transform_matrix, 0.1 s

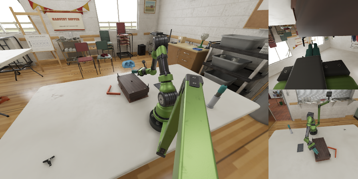R 381 -360 143, 95 -15 -27, 16 99 0, 6. Camera 16 421 561, 33 -73 -60, -91 -41 0
matrix: -0.265 0.159 0.951 0.381 0.044 0.987 -0.152 -0.360 -0.963 0.002 -0.269 0.143; gripper: 0.006

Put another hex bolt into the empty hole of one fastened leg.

matrix: -0.265 0.159 0.951 0.380 0.044 0.987 -0.152 -0.361 -0.963 0.002 -0.269 0.142; gripper: 0.000
